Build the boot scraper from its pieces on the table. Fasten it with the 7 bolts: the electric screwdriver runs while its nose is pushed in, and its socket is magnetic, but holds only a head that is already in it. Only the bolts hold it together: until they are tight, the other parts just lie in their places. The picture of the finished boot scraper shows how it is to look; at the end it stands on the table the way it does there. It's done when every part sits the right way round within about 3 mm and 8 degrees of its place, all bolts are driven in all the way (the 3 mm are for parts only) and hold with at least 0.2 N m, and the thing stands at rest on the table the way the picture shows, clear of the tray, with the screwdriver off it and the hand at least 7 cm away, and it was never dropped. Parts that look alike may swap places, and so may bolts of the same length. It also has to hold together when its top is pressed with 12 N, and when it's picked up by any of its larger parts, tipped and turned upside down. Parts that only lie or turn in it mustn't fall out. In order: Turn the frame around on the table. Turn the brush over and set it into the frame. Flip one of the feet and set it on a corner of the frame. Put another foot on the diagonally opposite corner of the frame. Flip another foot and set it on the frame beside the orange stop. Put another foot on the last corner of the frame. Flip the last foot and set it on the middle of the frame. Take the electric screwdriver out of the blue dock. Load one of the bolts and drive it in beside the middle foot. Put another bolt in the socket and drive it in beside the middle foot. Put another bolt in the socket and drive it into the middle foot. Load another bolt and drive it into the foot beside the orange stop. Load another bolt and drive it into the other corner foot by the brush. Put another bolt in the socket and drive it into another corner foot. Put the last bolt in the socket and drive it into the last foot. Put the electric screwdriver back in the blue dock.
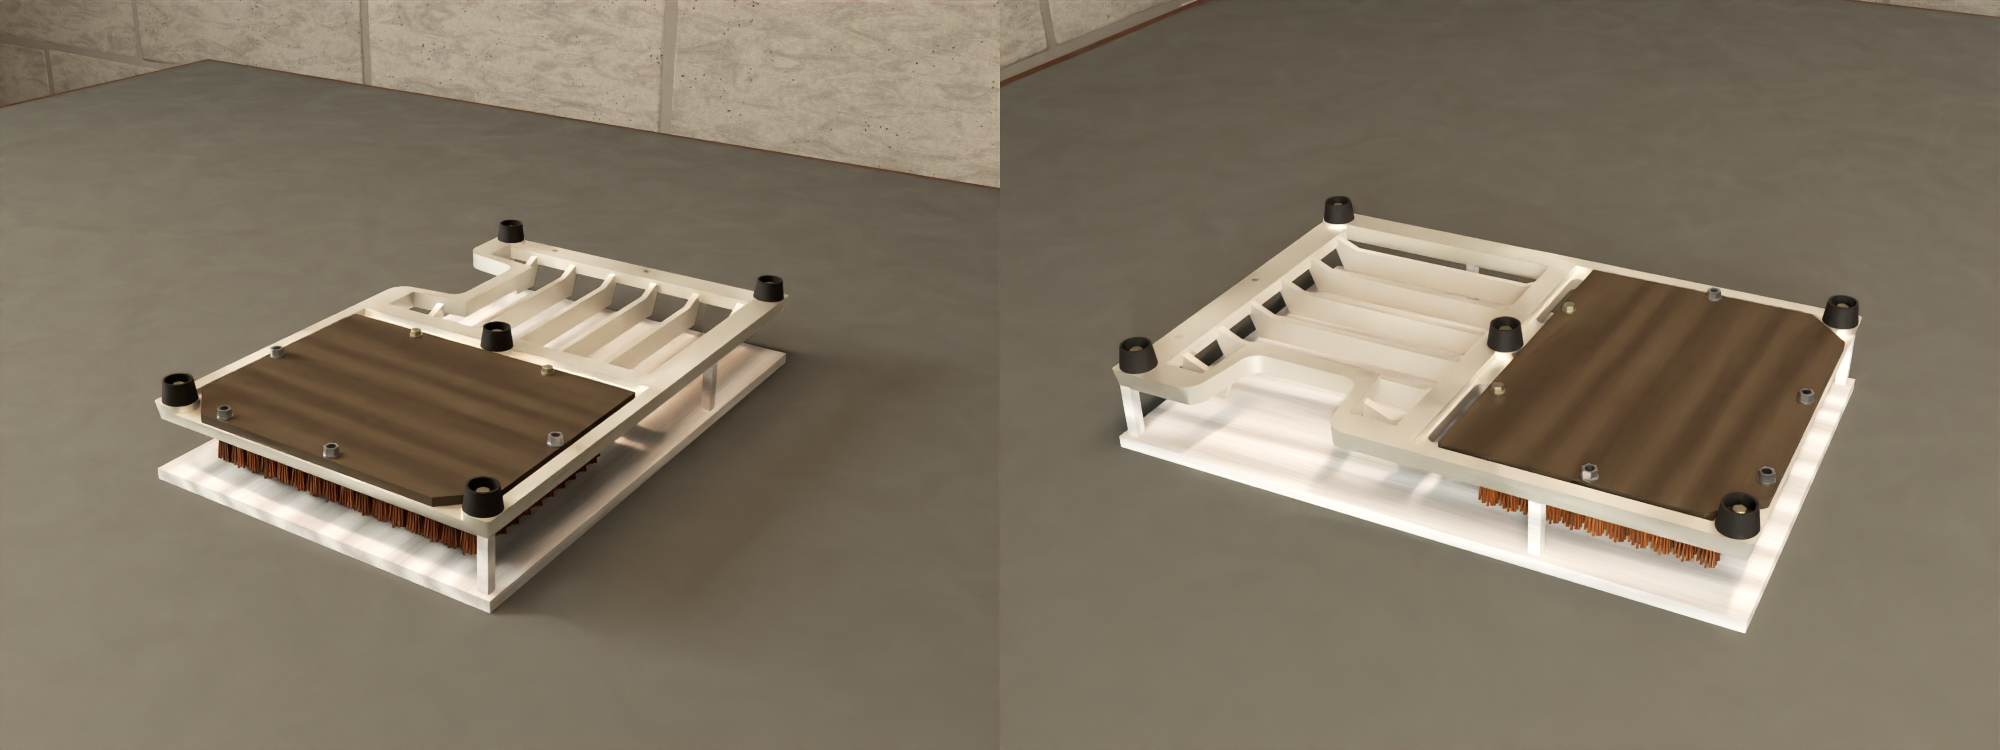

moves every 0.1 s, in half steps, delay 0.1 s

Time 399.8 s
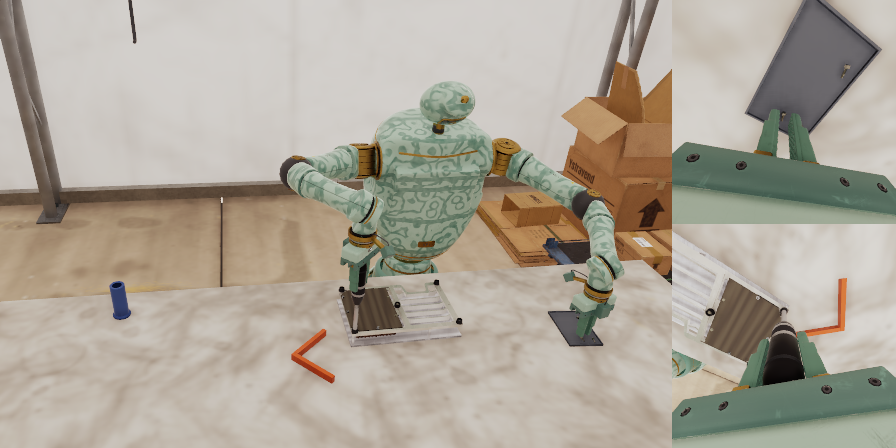C530 R524711534499600500443500418034e482661592 L682753546500600500592500538013e698689616

hold
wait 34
R499500502 L499500502
R499504502 L499506502
R499506502 L499510502
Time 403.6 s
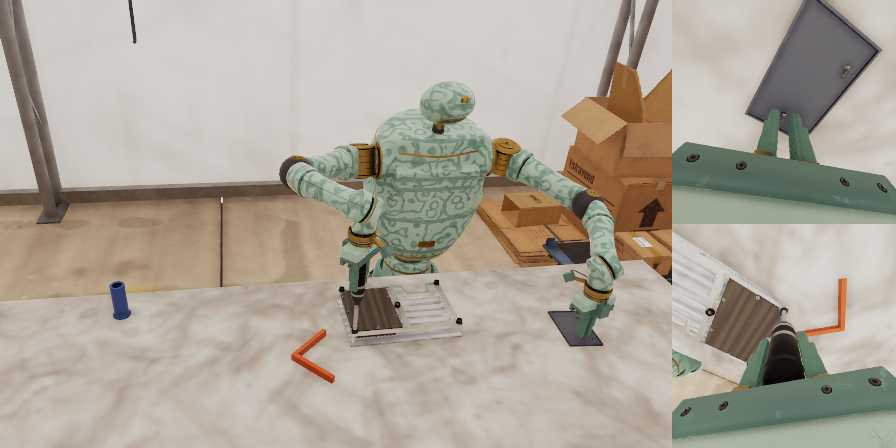C530 R524711534500600500443500418034e481661592 L682754546500600500592500538013e697689616

R500506500 L499512502
R500506500 L499510502
L500508500
R499506502 L498504499
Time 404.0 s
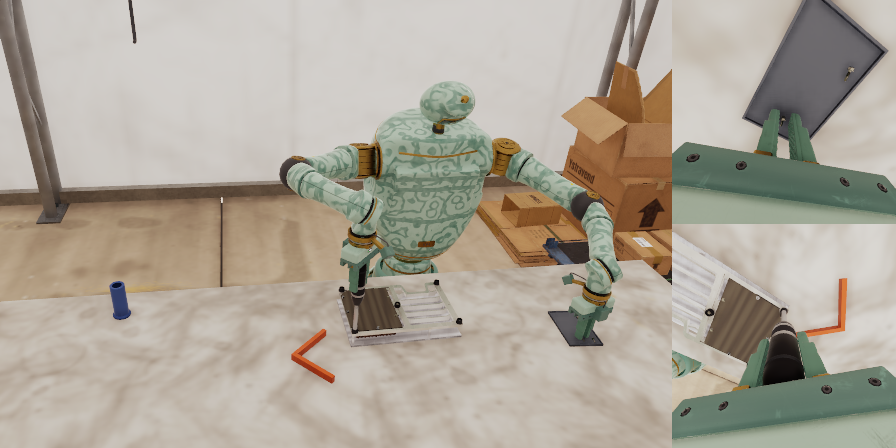C530 R524711534499600500443500418034e482661592 L682756546500600501592500538013e697690616

hold
L500500500
L500500500501498498486
hold
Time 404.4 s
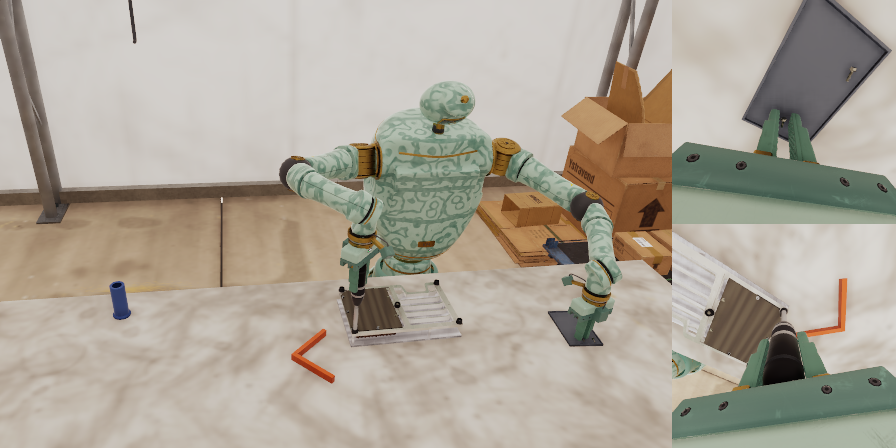C530 R524711534499600500443500418034e481661592 L682757546500600501592500539006e697691615

L500498500498500499500
hold
hold
hold
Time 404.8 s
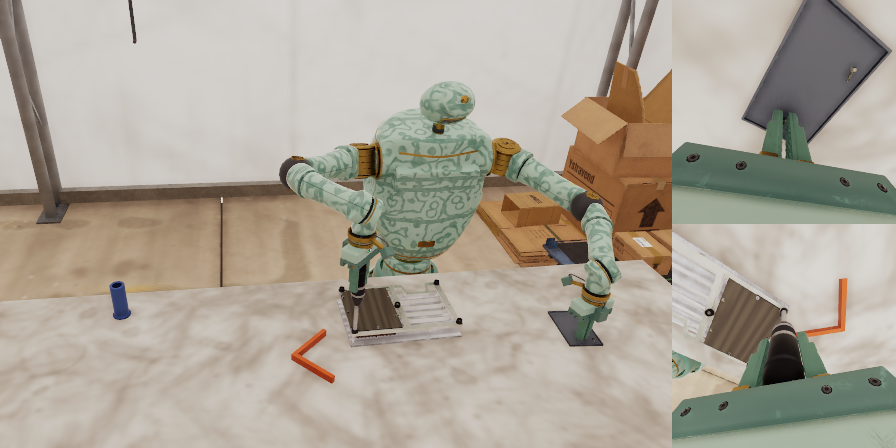C530 R524711534499600500443500418034e481661592 L682757546500600500592500539006e697691616

R500506500
L499498502
R499506502
L499496502
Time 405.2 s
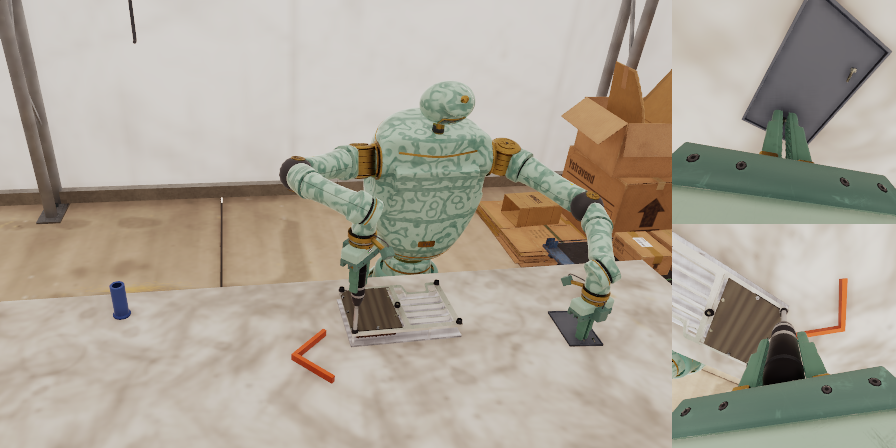C530 R524712534499600500443500418034e481661592 L682757546500600500592500539006e697691616

L498494506
L499494510
R499506502 L499498515
L499502510
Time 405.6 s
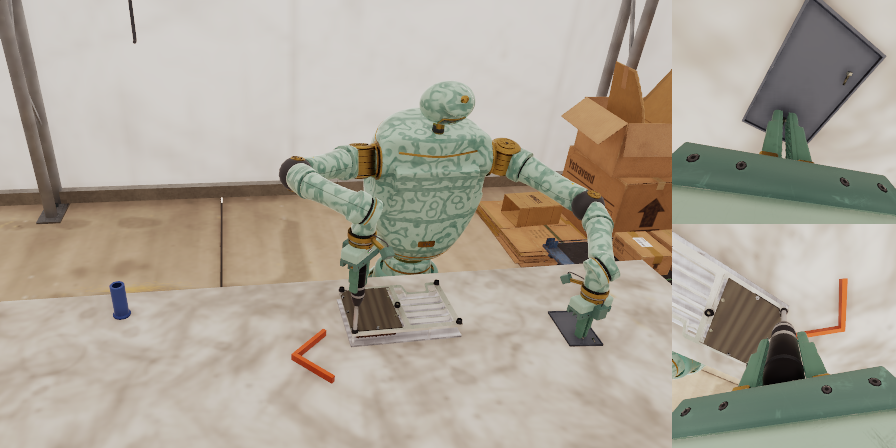C530 R524712534499600500443500418034e481662592 L682756548500600500592500539006e699690617

L499504504502500501500
hold
R500506500 L500500500500500500514
L499500502500500500506
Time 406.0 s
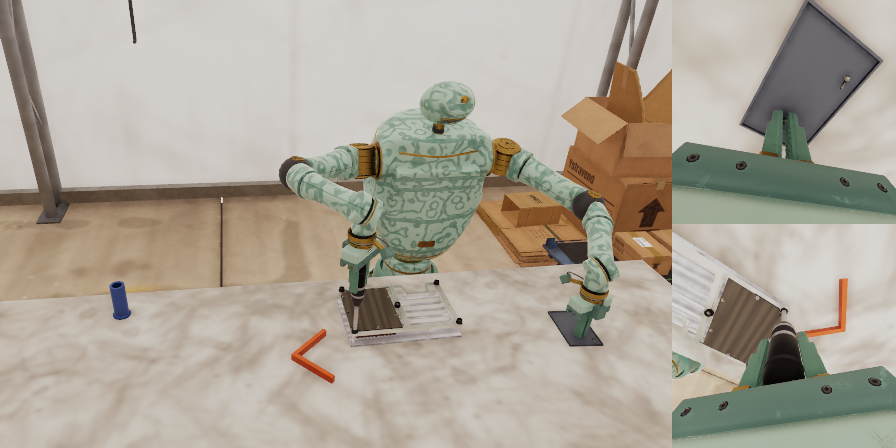C530 R524712534499600500443500418034e481662592 L682756548500600500592500539017e699691617

R499506502
hold
L498498499
hold
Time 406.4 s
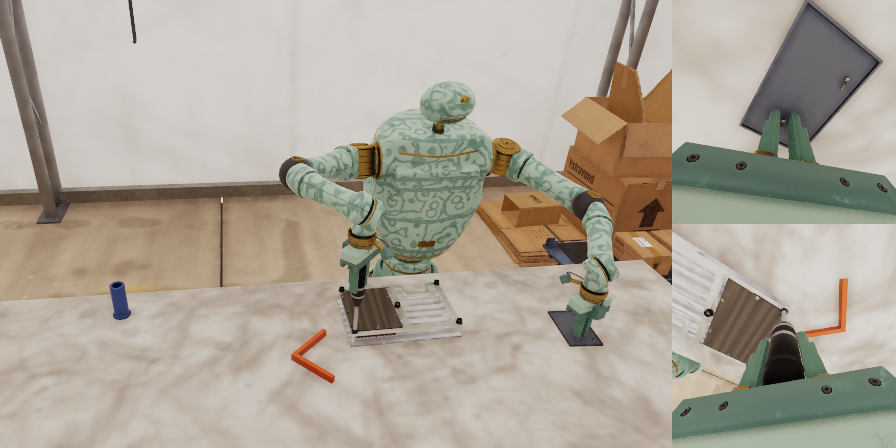C530 R524712534499600500443500418034e481662592 L682757548500600501592500539012e699691617

R500506500
L501498498
R499506502 L503500492
L504500489
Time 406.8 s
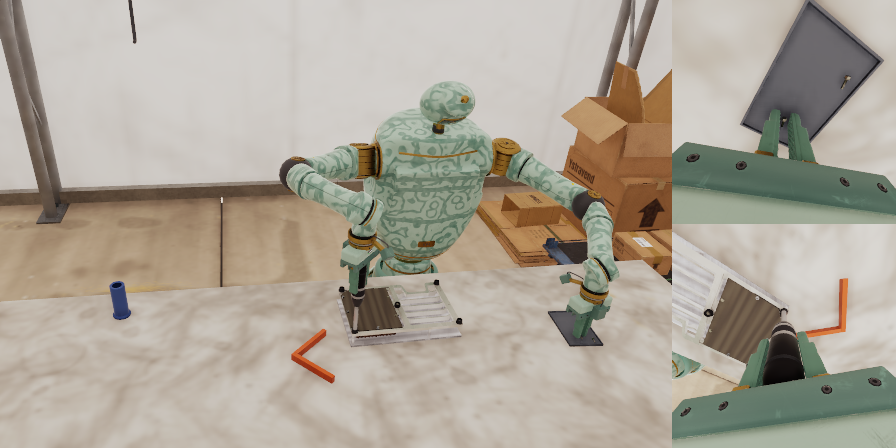C530 R524712534499600500443500418034e481662592 L682756548500600501592500539012e698691617

L507500486
R499506502 L507500487
L503502492
R499506502 L501502496
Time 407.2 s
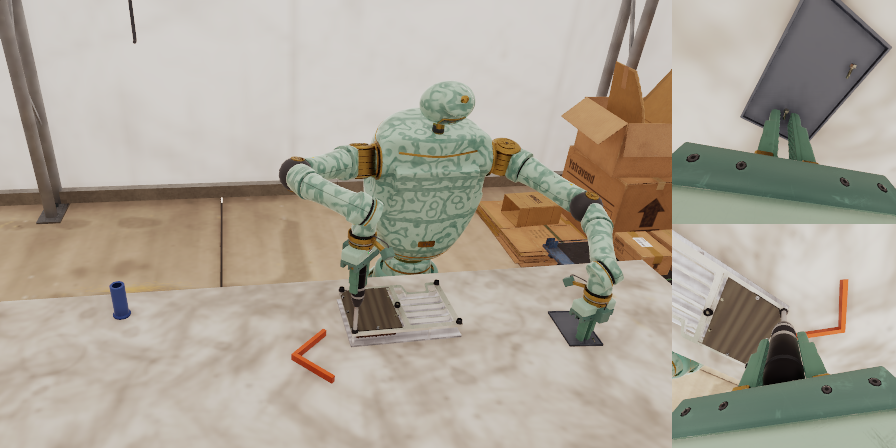C530 R524712534499600500443500418034e481662592 L683757545500600501592500539012e696691615

hold
L500502500
L499500502498500499488
hold
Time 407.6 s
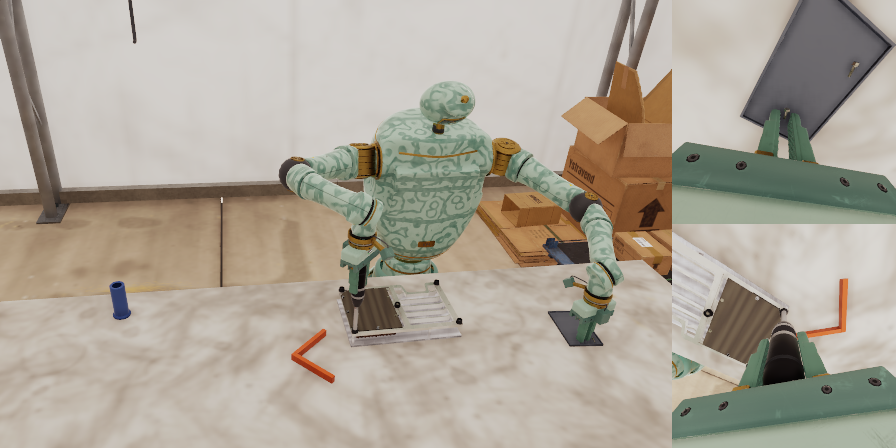C530 R524713534499600500443500418034e481662592 L683757545500600500592500539005e696691615

L502500501500500500500
L500500500
hold
hold
hold
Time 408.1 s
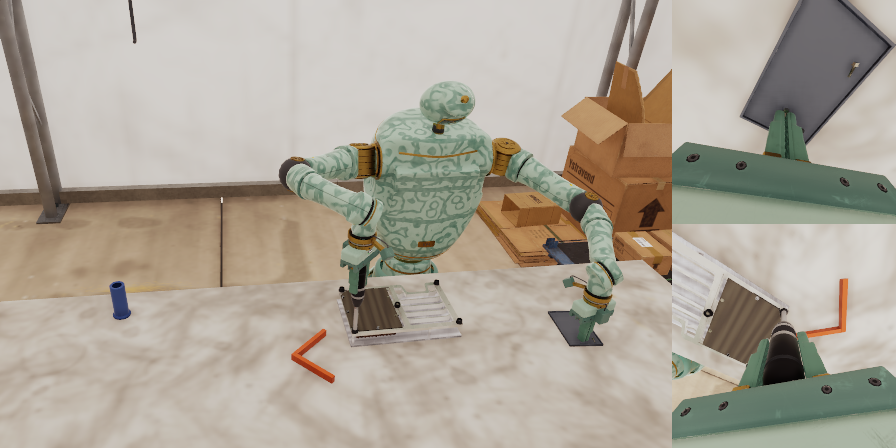C530 R524713534499600500443499418034e481662592 L683757545500600500592500539002e696691615

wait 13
L500498500
R500502500 L500492500
R500496500 L497486501499498502500
R499488502 L492478504501496504500
R507480505 L478474509500490511500
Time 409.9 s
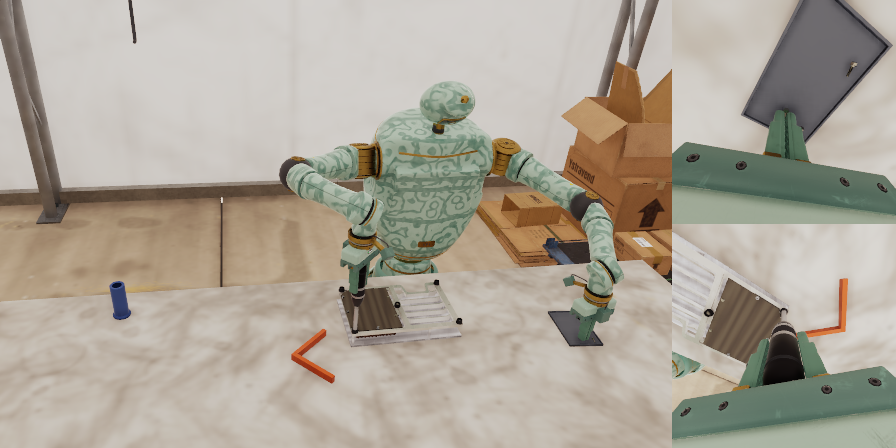C530 R524712534499600500443500418034e481662592 L683755545499600500592501540002e697690615

R519466511 L457474519501480522500
R539464522 L439480529501470532500
R560472530 L420486533502462543500
R576478538 L409488536503456550500e527552544
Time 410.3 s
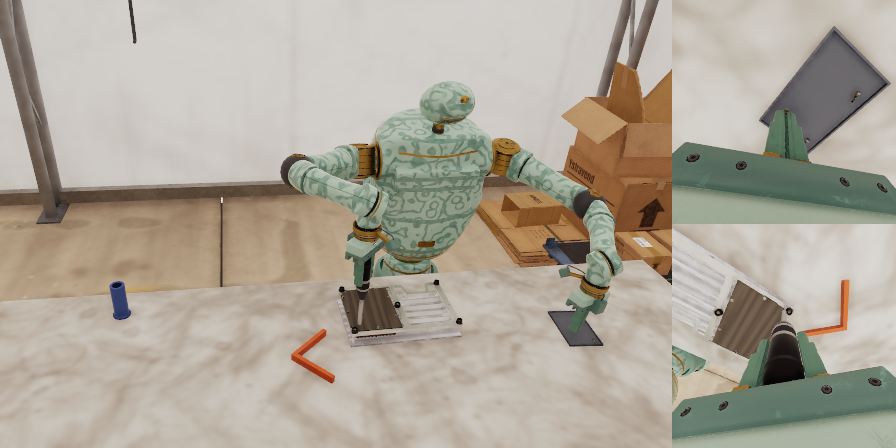C530 R530706537500600500443500418034e484658591 L672750549481598499582516555002e702692621

R588482546 L406488539507454553500
R593484550 L406486539511456553500
R595484551 L406482539517460555500
R593486548 L405482541520462556500
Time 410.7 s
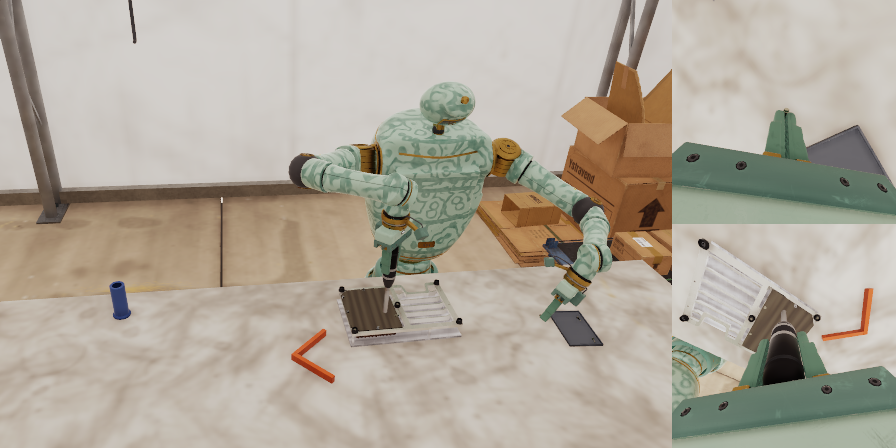C530 R549703546499600500443500418034e492657587 L652747557448585492549537579002e706704630

R593488548 L405482541522462557500
R593486548 L405480541524466557500
R593486548 L407482541526470558500
R593486548 L408484539531474558500
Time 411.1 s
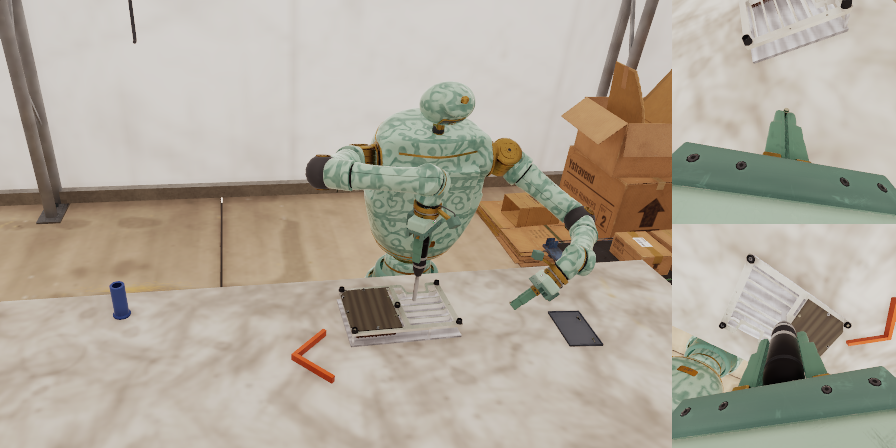C530 R570700557499600500443500418034e505655582 L631744565420559487510534593002e704718640

R593486548 L409482540532478558500
R593484548 L419482537532482554500
R596484547 L432484531528484546500e456562540
R590488545 L450488522520488535500
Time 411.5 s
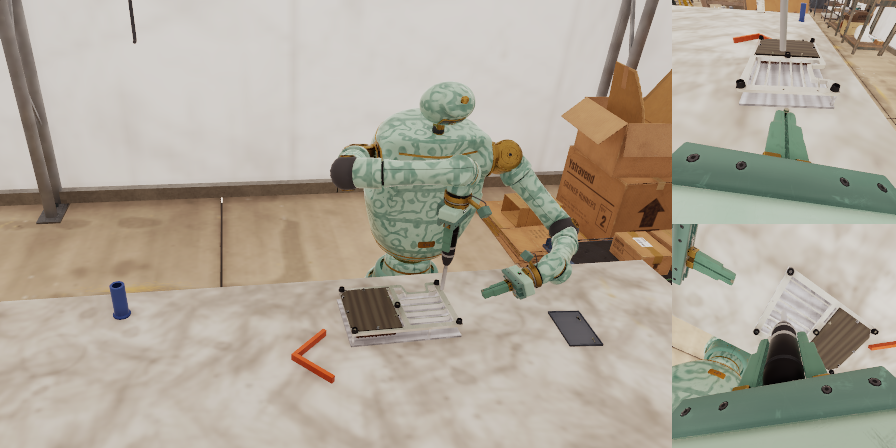C530 R591698567499600501443500418034e523653579 L613740573405527484486510599002e696732648

R577492540 L470494513512494521500
R560498530 L485496507505498510500
R540506518
R521508512e520516497
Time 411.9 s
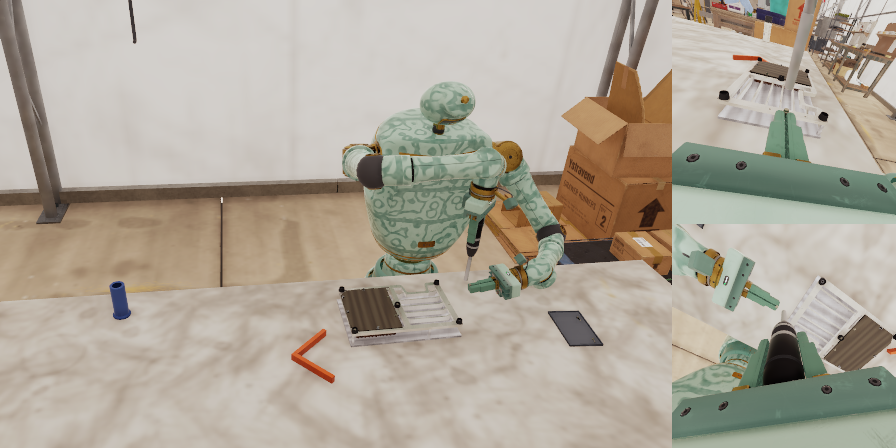C530 R606697575499600500443500418034e535652580 L608739575403514481481500598002e692736651

R507506505498500499500
R500504500
hold
hold
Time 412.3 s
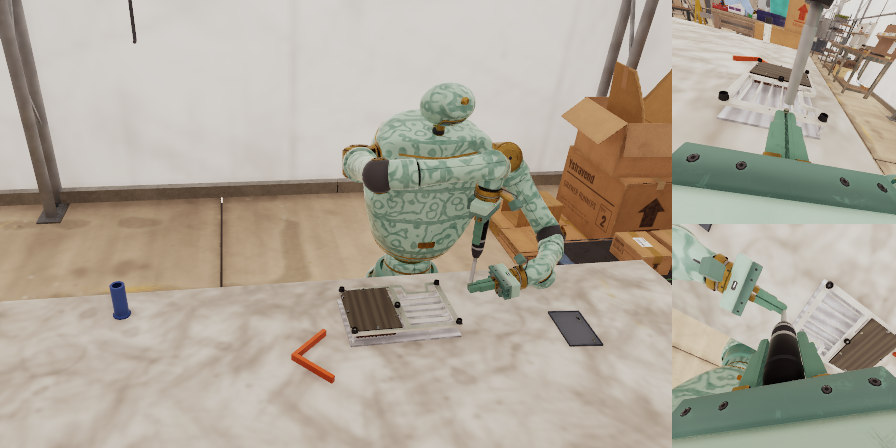C530 R608699575499600500443500418034e536654579 L608739575403514481481500598002e693736651

hold
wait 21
R499500502
R499506504
R499508504
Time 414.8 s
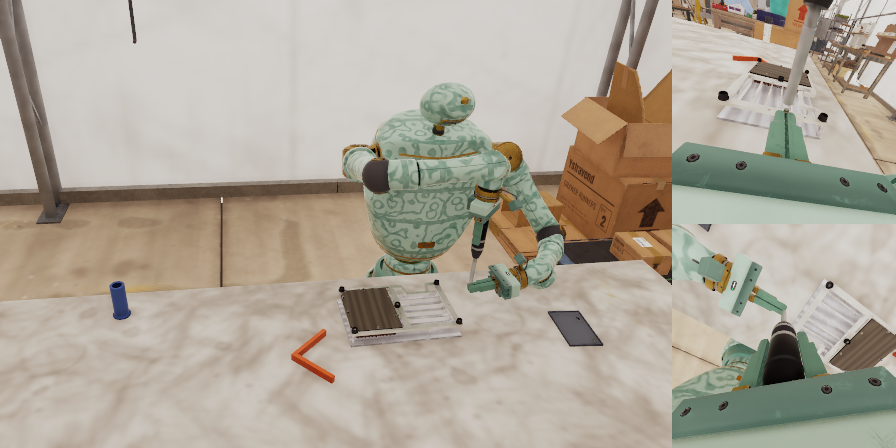C530 R608700575500600500443499418034e536655579 L608739575403514481481500598002e693736651

R499506502
R497502501500512500500
R497498501500530500500
R499498502500542500500
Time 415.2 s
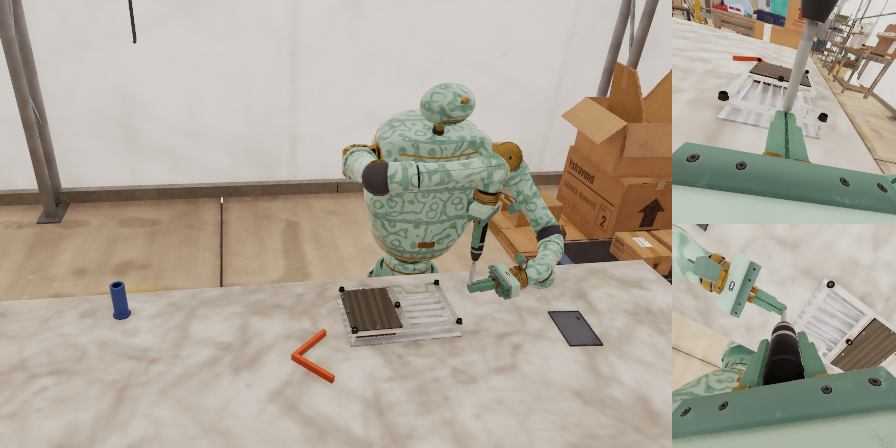C530 R608701575500600500437499422034e536656579 L608739575403514481481500598002e693736651

R503498503500546500500
R503498503500546500500
R499496504500544500500
R497496503500544500500
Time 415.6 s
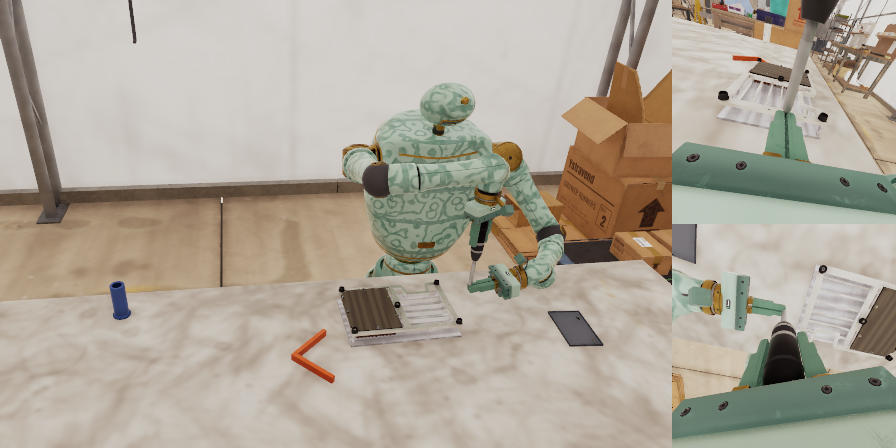C530 R608702576499600500414499448034e536658578 L608739575403515481481500598002e693736651

R500498500500546500500
R502498501500548500500
R501498503500548500500
R499498502500548500500
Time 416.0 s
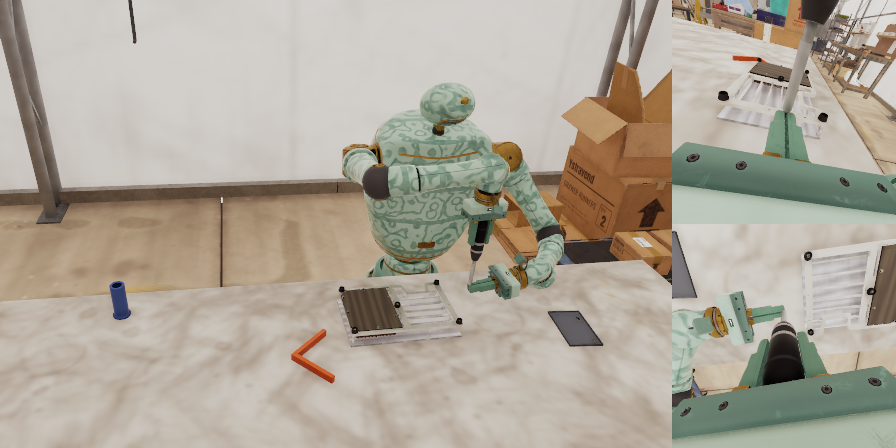C530 R608701576499600500402499481034e537659578 L608739575403514481481500598002e693736651

R499496502500550500500
R499496502500550500500
R499498502500550500500
R499498502500550500500e503518499
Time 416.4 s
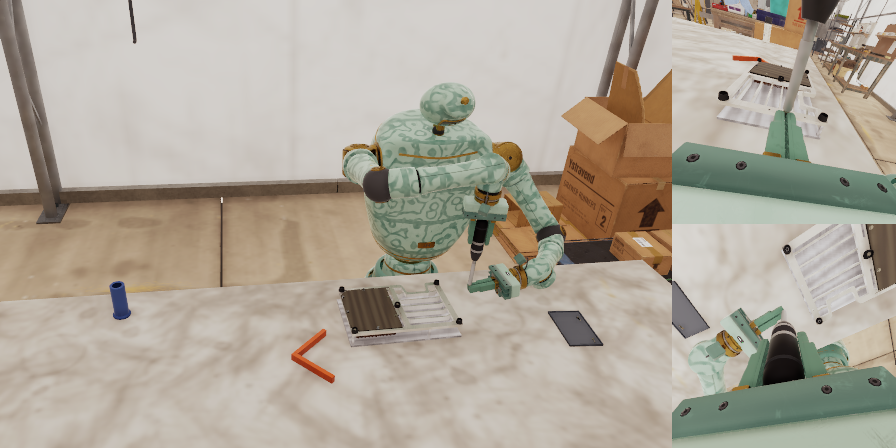C530 R608701576499600500402499519034e537661578 L608739575403515481481500598002e693736651

R499498502500550500500
R501498503500550500500
R501498503500548500500
R499498502500546500500
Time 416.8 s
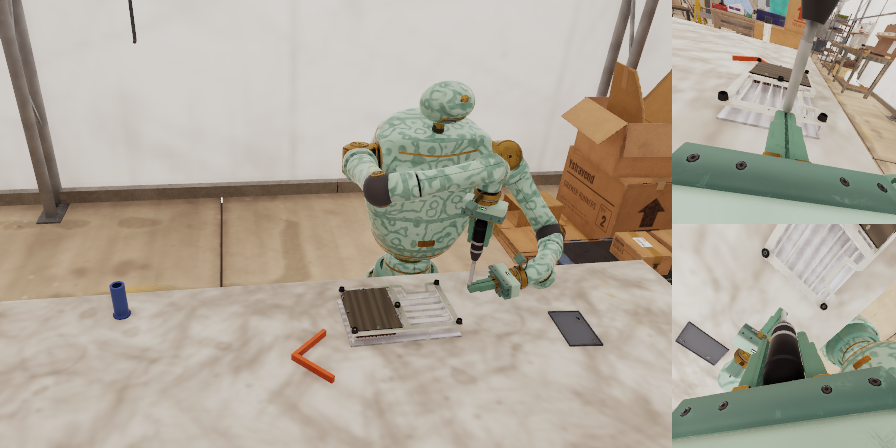C530 R608702576499600500416499555034e538664577 L608739575403514481481500598002e692735651

R499498502500544500500
R499498502500526500500
R501498503500504500500
R499496502500494500500
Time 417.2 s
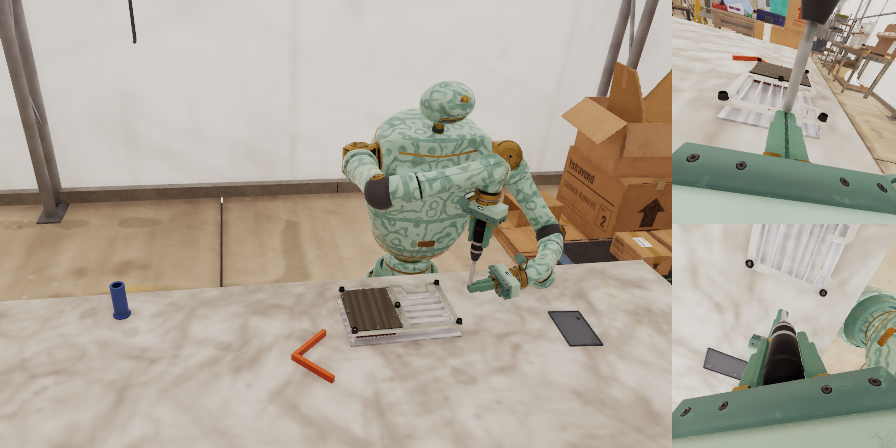C530 R608702576500600500432500574034e538665577 L608739575403515481481500598002e692735651

R499496502
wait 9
R499496502
hold
hold
hold
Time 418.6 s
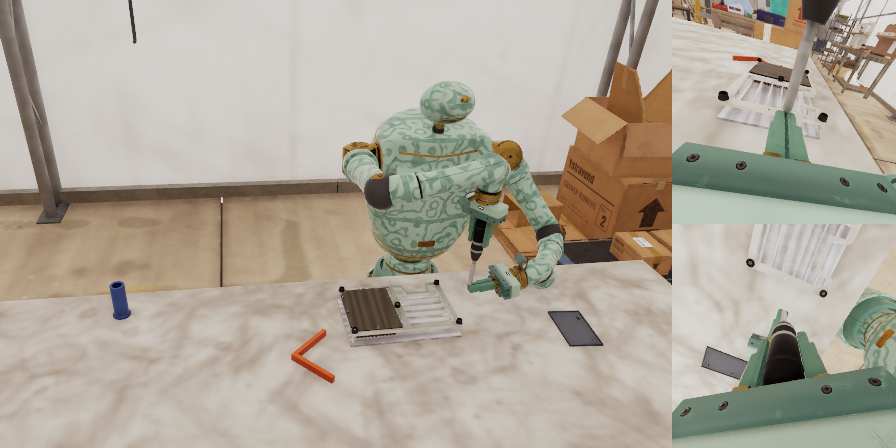C530 R608701576500600500431500572034e538665577 L608739575403514481481500598002e692735651

R501500503
R499500502500488500500
R499500502502468501500
R500498500502458501500
R501498503500456500500
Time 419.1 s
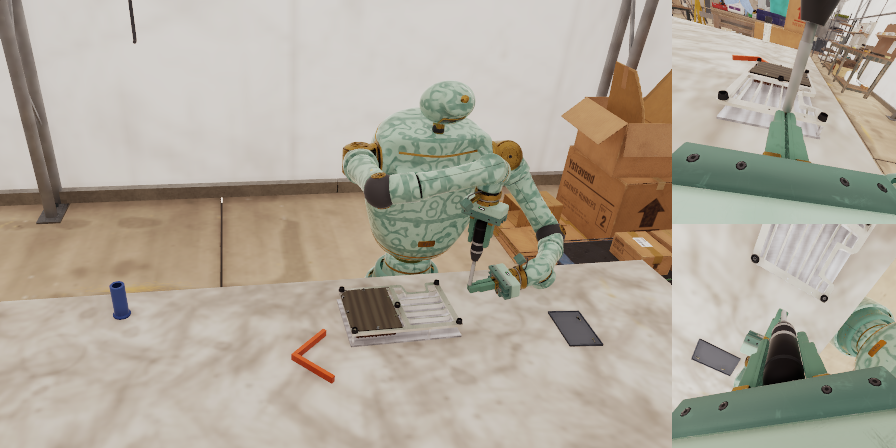C530 R608702576499600500418499557034e538664577 L608739575403514481481500598001e692735651

R501496504501454498500
R499496504501454498500
R497498503501454498500
R499498502500454500500
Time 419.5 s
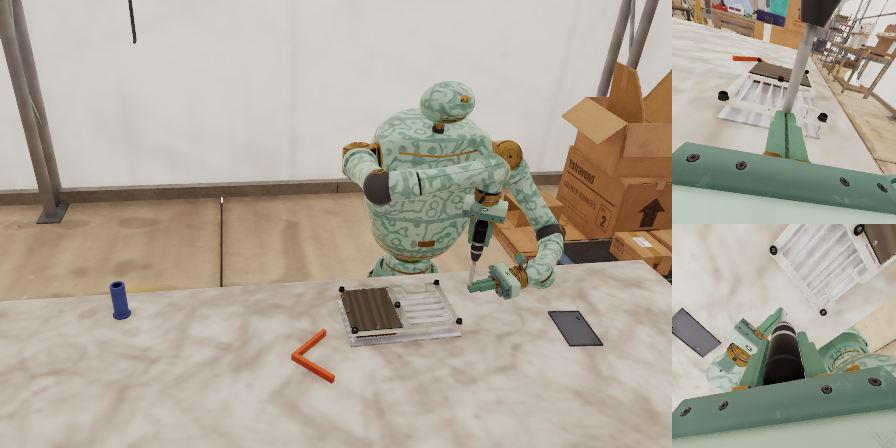C530 R608702576500600500403500525034e537662578 L608739576403514481481500598002e692735651

R500496500502454501500
R500496500502452501500
R499496502500450500500
R499498504500450500500e498498499
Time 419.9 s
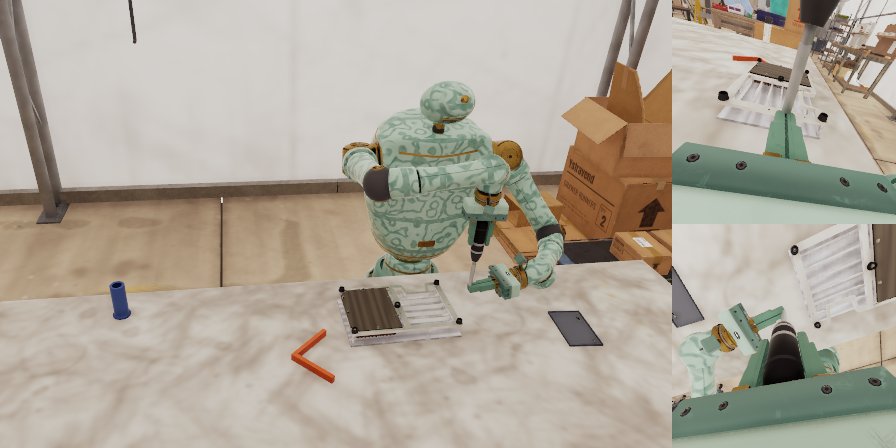C530 R608702576499600500401499488034e537659578 L608739575403514481481500598002e692735651

R499498502500450500500
R500498500500450500500
R497496501501452498500
R497498501501452498500
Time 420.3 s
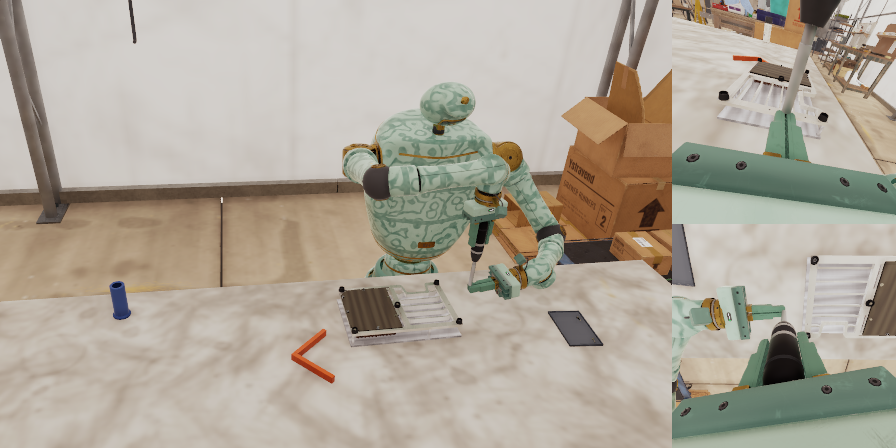C530 R608702576500600500412500452034e536658578 L608739575403515481481500598002e693736651

R499498502500450500500
R499498502500450500500
R499498502500452500500
R499498502502456501500
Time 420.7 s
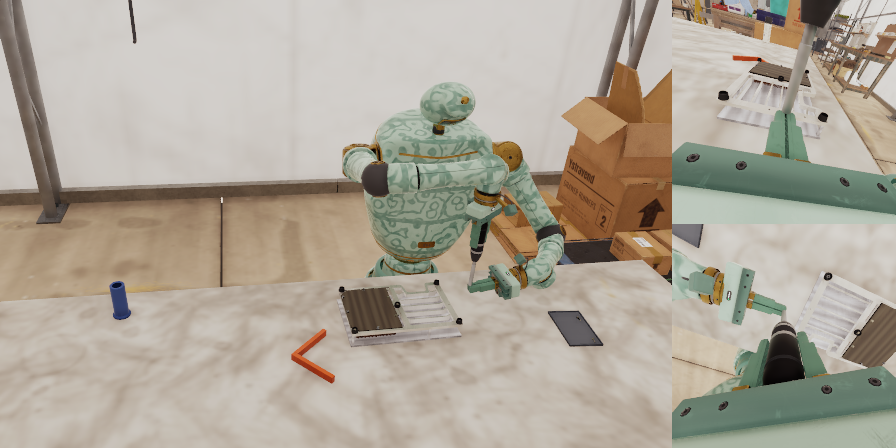C530 R608702576500600500436500423034e536656579 L608739575403515481481500598002e693736651

R499498502500474500500
R499498502500496500500
R499496502500506500500
hold
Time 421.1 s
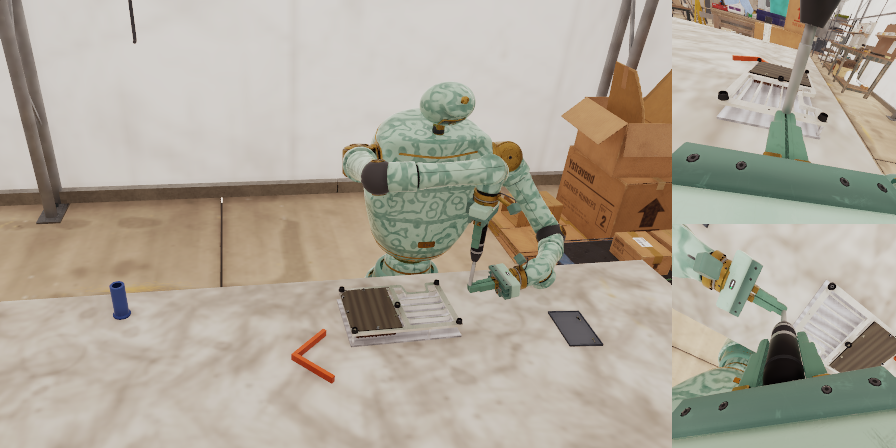C530 R608702575500600499443499418034e536656579 L608739575403515481481500598001e693736651

hold
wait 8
L499500502500500500514
L499500502500500500508
hold
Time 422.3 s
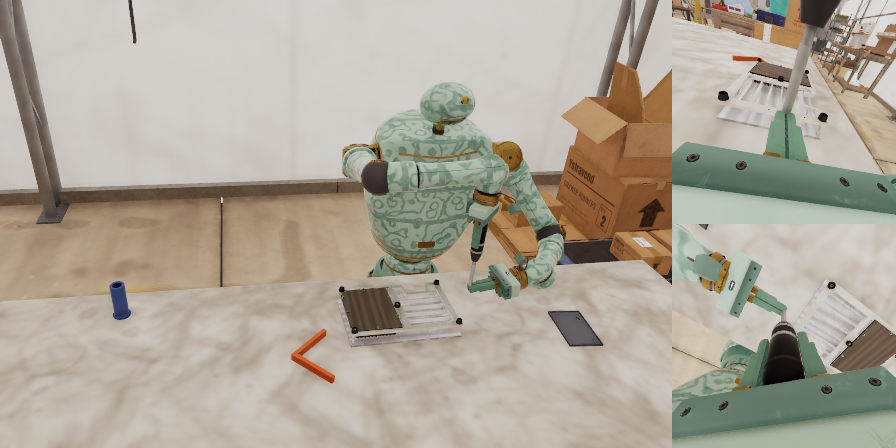C530 R608702576500600499443499418034e536656579 L608739575403514481481500598014e693736651

L500498500
L502498501
L506498502
L514498503499500497500
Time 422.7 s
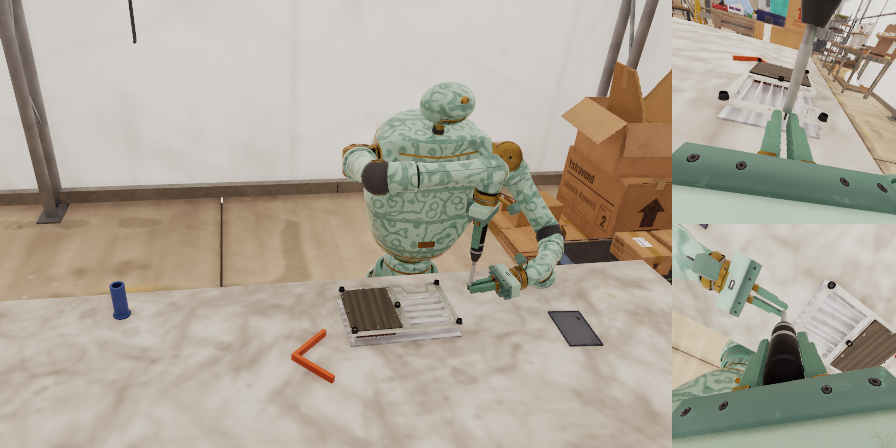C530 R608702576500600500443499418034e536656579 L608739575403514481481500598008e693736651

R497494501 L524496504498500495500
R491492501 L537498504494504487506
R476490502 L552504502485508476500
R454490503 L565508497479512463500
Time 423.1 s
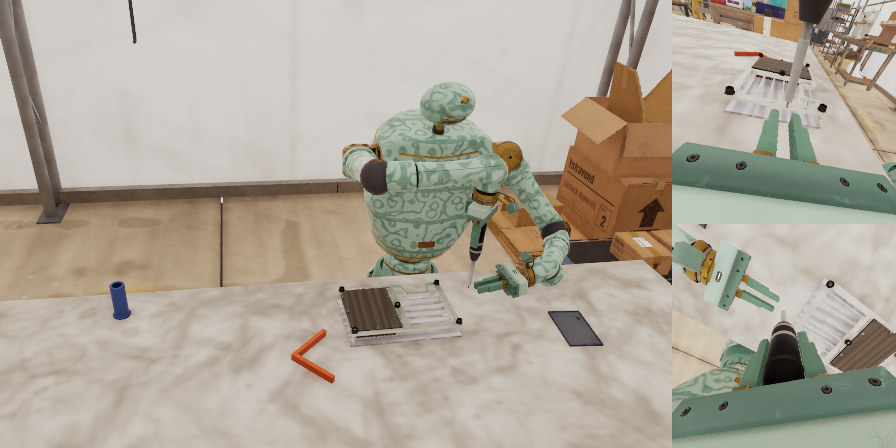C530 R605701576500600499443499418034e533655579 L616739576404523483484508598014e699731651

R428490504 L572512494475514451500
R411494507 L579514492471518445500
R400498507 L582514491469522442500
R396500506 L586514490474526442500
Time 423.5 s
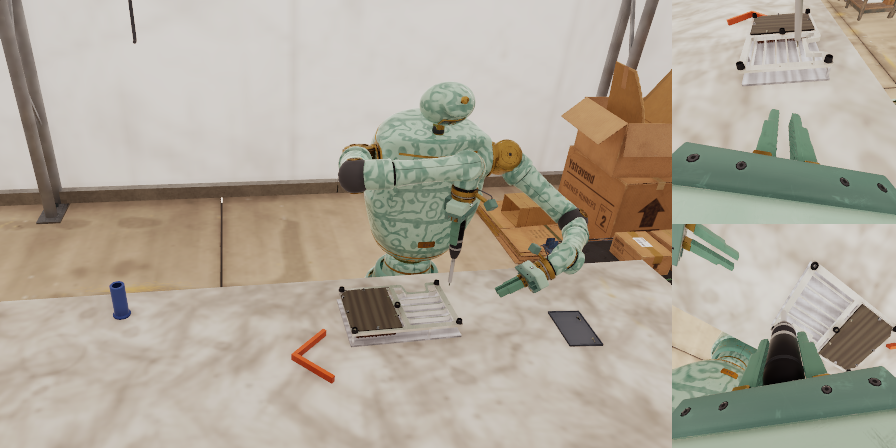C530 R587701576500600499443499418034e515655579 L633742574418556486505531595014e709717647

R394500507e399512521 L588512491476530443500
R392500506 L588512491480532442500
R392500506 L588512491482536443500
R392498506 L588510491486538444500
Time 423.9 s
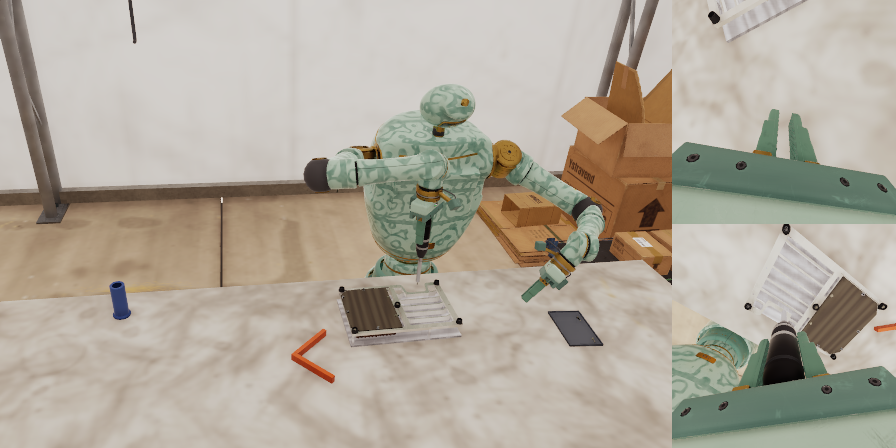C530 R564701577500600499443499418034e493658586 L653745572446583491542536584014e714705642

R392500506 L587510493490540445500
R392500506 L588508491494542445500
R392500506 L590506492500544447500
R394498507 L587504493504544448500
